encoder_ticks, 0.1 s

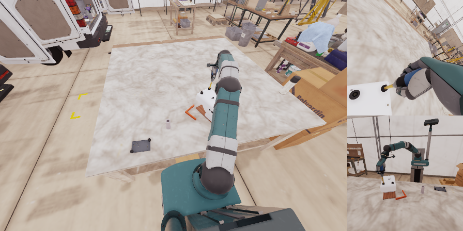R joints 24 60 41 45 -6, 766 -298 322, -9 -3 -100, 94 -32 -7, 28, tips 15 26 124, 24 68 125, 6 68 125. Torso joints 713. Base. Camera 12 161 896, 59 -10 -80, -17 -99 0
2318,2734,2517,2564,1981,28,15,26,124,24,68,125,6,68,125,713,0,0,2048

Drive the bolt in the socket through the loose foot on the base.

2318,2740,2515,2562,1980,13,18,55,114,21,53,120,6,58,122,713,0,0,2048
